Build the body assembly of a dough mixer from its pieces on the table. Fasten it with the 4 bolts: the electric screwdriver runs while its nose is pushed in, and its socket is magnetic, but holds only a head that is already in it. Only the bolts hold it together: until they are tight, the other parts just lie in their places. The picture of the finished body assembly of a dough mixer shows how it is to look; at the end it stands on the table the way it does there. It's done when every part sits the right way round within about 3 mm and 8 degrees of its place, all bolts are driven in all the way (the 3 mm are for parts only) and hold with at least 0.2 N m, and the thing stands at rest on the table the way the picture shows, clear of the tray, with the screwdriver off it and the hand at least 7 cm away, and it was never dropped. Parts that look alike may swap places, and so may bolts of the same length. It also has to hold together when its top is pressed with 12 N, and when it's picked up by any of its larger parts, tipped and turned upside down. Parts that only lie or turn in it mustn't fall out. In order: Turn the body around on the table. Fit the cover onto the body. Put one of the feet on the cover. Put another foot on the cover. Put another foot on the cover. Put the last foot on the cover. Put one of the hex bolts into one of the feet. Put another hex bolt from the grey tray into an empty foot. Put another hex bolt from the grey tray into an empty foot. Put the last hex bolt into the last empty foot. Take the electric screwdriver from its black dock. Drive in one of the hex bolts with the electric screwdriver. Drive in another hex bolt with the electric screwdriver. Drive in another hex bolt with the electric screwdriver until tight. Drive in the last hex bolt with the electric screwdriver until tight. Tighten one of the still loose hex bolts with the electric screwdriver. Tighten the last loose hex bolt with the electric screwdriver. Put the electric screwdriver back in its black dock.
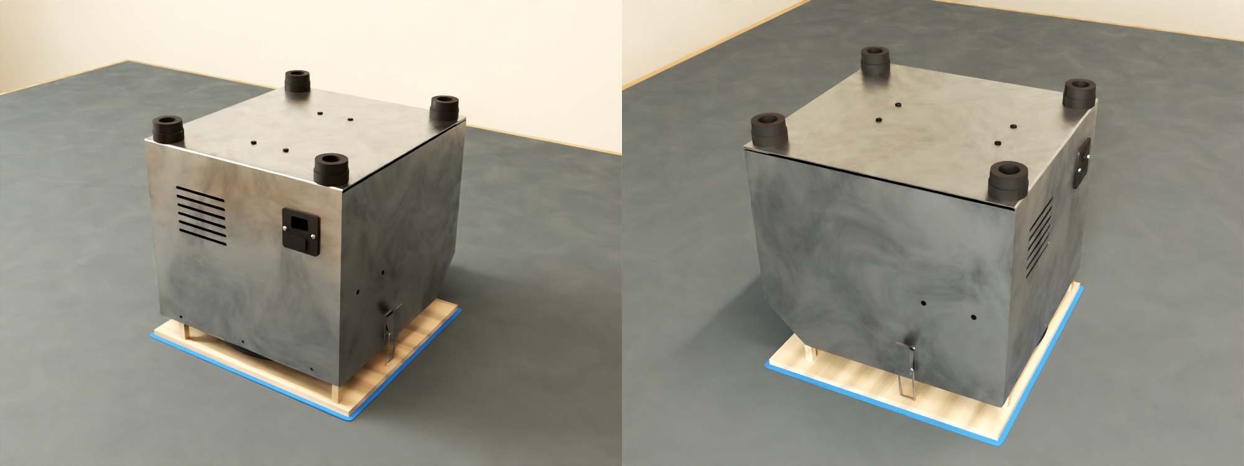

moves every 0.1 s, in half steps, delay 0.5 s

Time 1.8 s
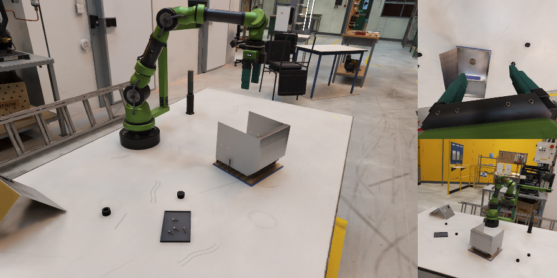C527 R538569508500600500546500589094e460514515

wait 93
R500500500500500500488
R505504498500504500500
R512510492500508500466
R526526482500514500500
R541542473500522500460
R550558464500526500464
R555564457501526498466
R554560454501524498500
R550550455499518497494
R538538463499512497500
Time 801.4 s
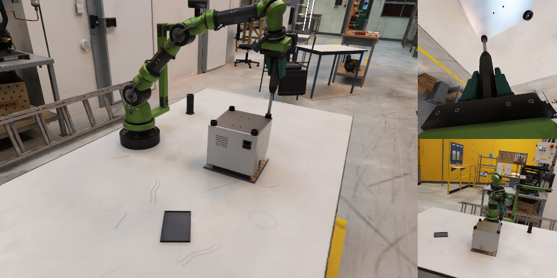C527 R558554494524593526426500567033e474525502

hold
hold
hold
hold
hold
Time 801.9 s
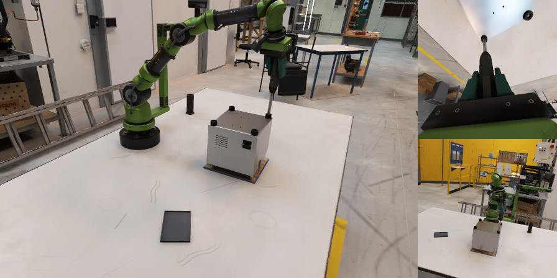C527 R558554494524593526426500567033e474525502

hold
hold
hold
hold
hold
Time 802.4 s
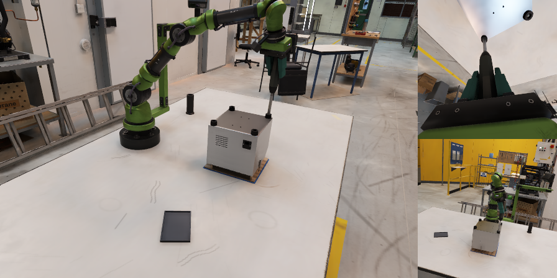C527 R558554494524593526426500567033e474525502

hold
hold
hold
hold
hold
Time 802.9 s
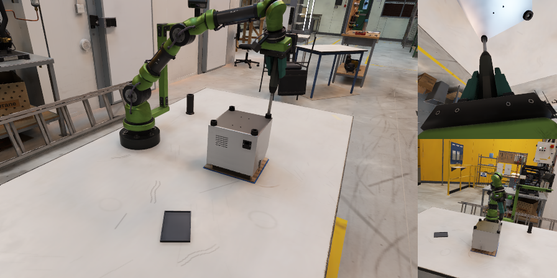C527 R558554494524593526426500567033e474525502

hold
hold
hold
hold
hold
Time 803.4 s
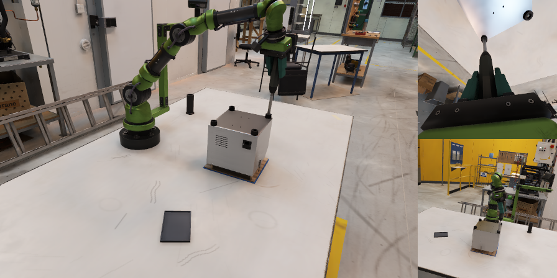C527 R558554494524593526426500567033e474525502

hold
hold
hold
hold
hold
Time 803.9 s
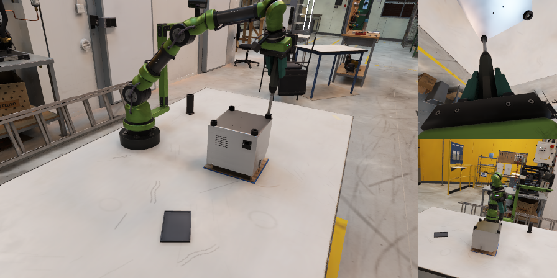C527 R558554494524593526426500567033e474525502

hold
hold
hold
hold
hold
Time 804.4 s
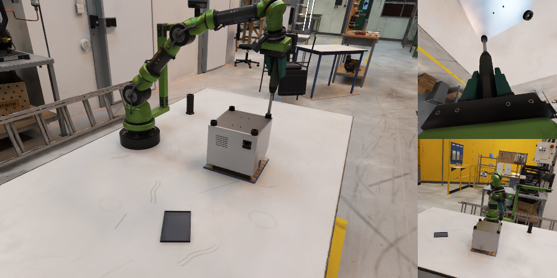C527 R558554494524593526426500567033e474525502

hold
hold
hold
hold
hold
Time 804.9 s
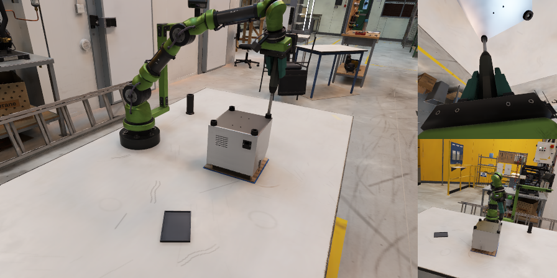C527 R558554494524593526426500567033e474525502

hold
hold
hold
hold
hold
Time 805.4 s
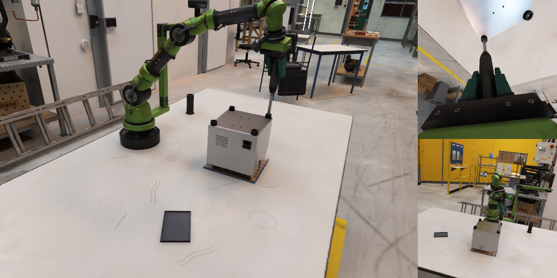C527 R558554494524593526426500567033e474525502

hold
hold
hold
hold
hold
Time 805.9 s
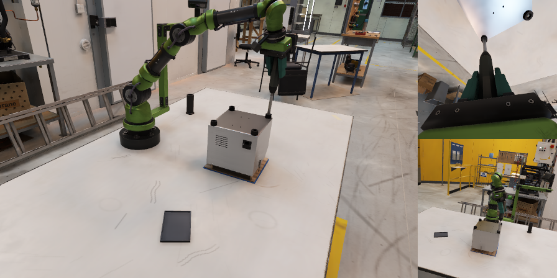C527 R558554494524593526426500567033e474525502

hold
hold
hold
hold
hold
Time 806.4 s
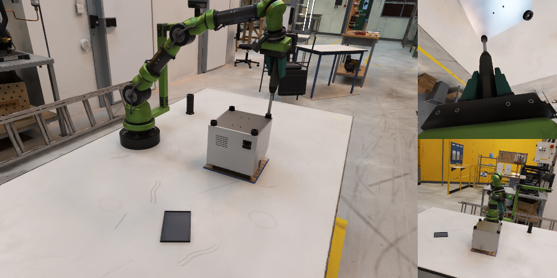C527 R558554494524593526426500567033e474525502

hold
hold
hold
hold
hold
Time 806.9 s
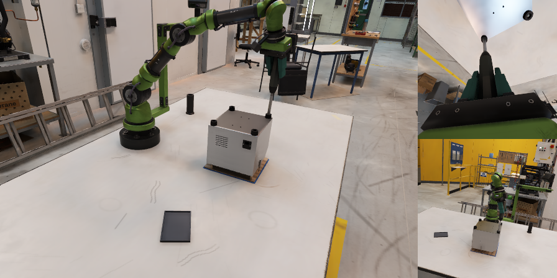C527 R558554494524593526426500567033e474525502

hold
hold
hold
hold
hold
